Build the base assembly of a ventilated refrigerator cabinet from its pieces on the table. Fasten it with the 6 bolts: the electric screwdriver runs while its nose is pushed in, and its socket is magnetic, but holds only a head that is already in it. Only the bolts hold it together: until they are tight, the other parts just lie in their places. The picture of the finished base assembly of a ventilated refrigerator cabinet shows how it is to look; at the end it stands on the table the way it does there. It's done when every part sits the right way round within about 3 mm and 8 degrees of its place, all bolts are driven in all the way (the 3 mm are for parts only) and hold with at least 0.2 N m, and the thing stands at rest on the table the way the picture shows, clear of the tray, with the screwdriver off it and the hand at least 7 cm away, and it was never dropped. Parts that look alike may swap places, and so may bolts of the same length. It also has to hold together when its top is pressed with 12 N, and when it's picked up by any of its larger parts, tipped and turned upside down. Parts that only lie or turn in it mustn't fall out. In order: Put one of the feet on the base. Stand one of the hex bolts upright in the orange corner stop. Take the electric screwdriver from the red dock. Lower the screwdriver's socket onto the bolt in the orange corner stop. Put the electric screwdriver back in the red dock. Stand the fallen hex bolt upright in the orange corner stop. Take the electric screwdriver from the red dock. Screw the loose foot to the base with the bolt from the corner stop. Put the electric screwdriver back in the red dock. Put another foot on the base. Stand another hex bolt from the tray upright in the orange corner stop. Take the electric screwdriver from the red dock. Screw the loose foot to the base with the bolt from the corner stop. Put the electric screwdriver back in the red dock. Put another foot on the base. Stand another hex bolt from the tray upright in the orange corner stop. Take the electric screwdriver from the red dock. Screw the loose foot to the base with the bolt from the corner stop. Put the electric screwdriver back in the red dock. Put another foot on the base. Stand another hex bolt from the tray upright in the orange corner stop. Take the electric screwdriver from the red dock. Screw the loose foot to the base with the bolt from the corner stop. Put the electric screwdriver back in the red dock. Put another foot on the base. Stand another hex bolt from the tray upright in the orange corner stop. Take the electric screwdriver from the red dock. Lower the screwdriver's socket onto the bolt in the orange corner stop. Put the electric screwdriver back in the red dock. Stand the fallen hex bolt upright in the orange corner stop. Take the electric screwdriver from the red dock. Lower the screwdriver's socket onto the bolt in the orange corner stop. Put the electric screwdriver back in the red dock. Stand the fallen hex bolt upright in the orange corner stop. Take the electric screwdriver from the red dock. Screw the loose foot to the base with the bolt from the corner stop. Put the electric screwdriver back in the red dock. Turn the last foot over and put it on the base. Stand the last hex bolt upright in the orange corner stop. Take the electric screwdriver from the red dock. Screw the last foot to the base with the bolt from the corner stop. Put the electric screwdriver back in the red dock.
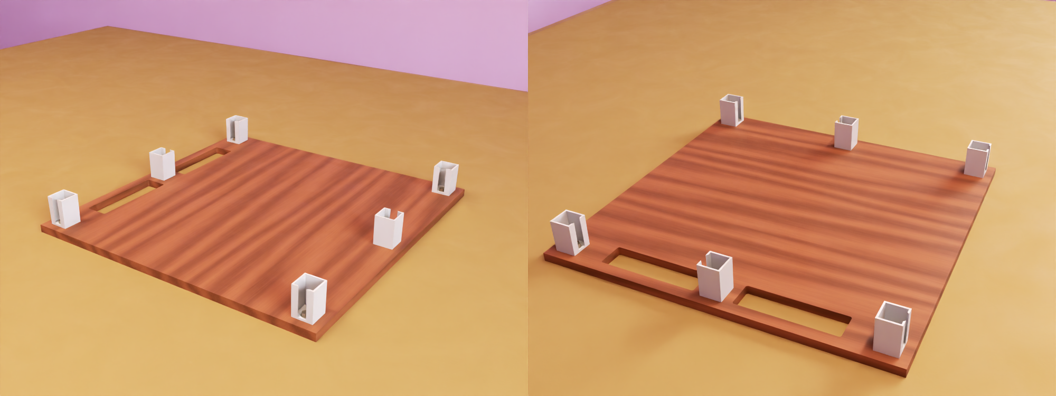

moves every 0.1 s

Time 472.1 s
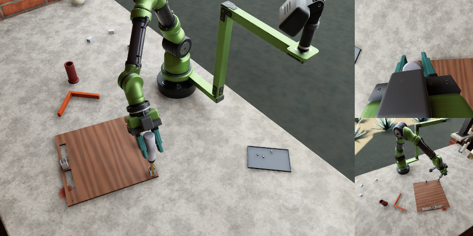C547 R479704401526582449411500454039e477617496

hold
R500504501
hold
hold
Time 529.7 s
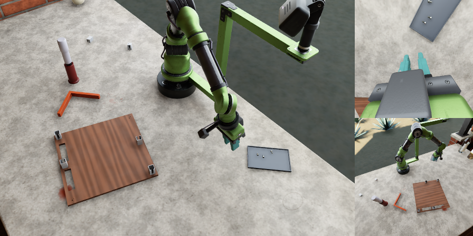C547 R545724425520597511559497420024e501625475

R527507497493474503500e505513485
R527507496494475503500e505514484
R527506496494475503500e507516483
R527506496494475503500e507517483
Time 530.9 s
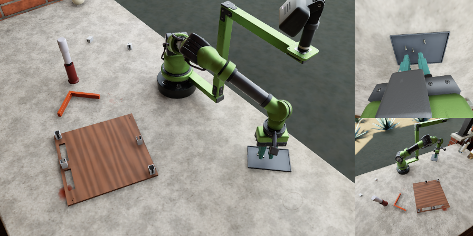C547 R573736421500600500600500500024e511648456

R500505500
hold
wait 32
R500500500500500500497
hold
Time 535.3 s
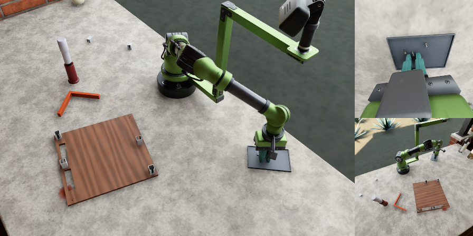C547 R573741422500600500600500500013e508654452

R500502499
hold
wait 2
R500500500500500500503
hold
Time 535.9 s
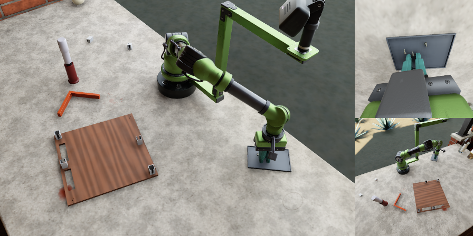C547 R573741421500600500600500500014e508655452

R500500500500500500497
R500500500500500500497
hold
R500500500500500500497
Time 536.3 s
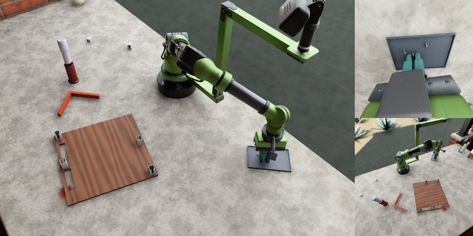C547 R573741421500600500600500500010e508655452

hold
hold
R500500500500500500497
hold
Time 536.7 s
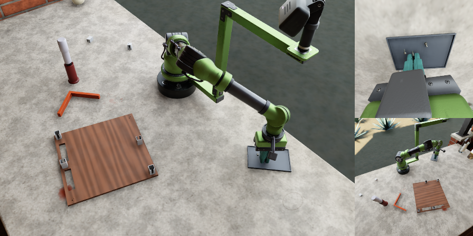C547 R573741421500600500600500500006e508655452

R500500500500500500497
hold
hold
R500500500500500500497
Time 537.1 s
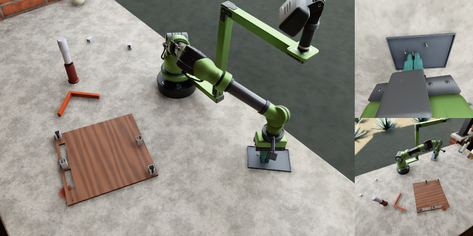C547 R573741421500600500600500500006e508655452

hold
hold
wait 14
R500499500500500500497
R500497500
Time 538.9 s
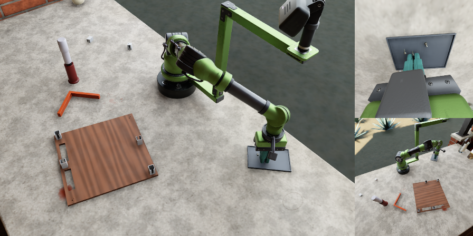C547 R573741421500600500600500500006e508655452

R498493500500501500500
R493489500500503501504
R485486500499505502500
R474485500499508503500
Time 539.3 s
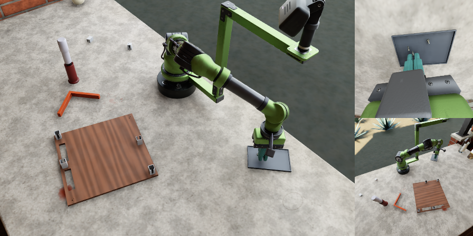C547 R570737421499600499600501496006e505651453

R464486501499512504500
R455488502498515506500
R449489503498516507500e475480514
R447490504498517507500
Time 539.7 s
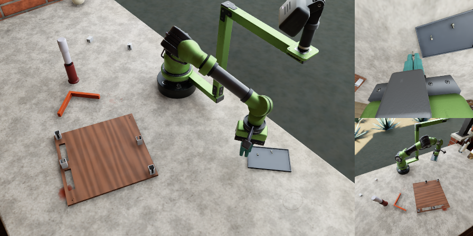C547 R551731422491600497597508475006e495642459

R447491506498517508500
R447491507498517509500
R447492509498517509500
R447492510498516509500
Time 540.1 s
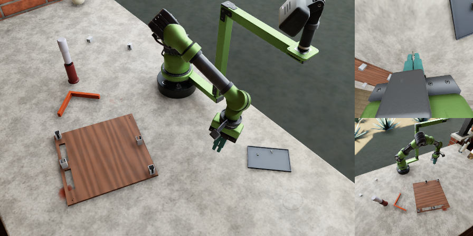C547 R528727425479598498585517451006e487632468

R447492511498516509500
R448493512498516509500e488486520
R448493514498516510500
R448493515498516510500
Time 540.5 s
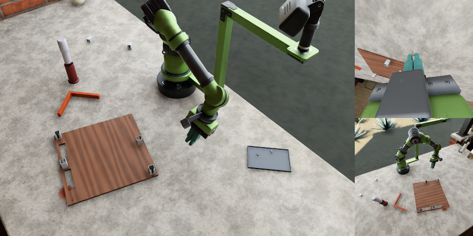C547 R505724430466594501568526431006e482626477

R449494516498516510500
R449495517498516511500
R449496519498515511500
R450496521498515511500
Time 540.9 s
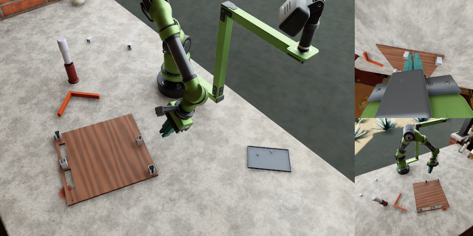C547 R482722438453588508545532417006e480621485

R450496521498515511500
R451497522499515512500
R451498523499515512500e492499506
R452498524498515512500
